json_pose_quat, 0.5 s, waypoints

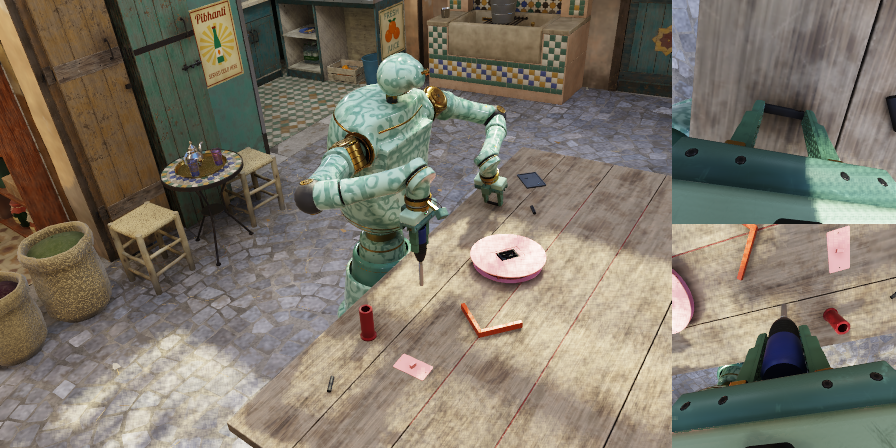R 447 -396 283, 0 0 -100, 1 -100 0, 37. L 323 295 20, 0 31 -95, 100 0 0, 47. Base. Camera 1156 -1445 1173, -59 61 -54, 76 64 -11
{"right": {"position": [0.447, -0.396, 0.283], "rotation": [0.000, -1.000, -0.003, 0.000], "gripper": 0.037}, "left": {"position": [0.323, 0.295, 0.020], "rotation": [0.110, -0.697, -0.700, -0.109], "gripper": 0.047}, "base": [0.000, 0.000, 0.000]}

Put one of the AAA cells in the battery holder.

{"right": {"position": [0.446, -0.396, 0.284], "gripper": 0.020}, "left": {"position": [0.360, 0.269, 0.085], "rotation": [0.069, -0.856, -0.502, -0.100], "gripper": 0.037}}
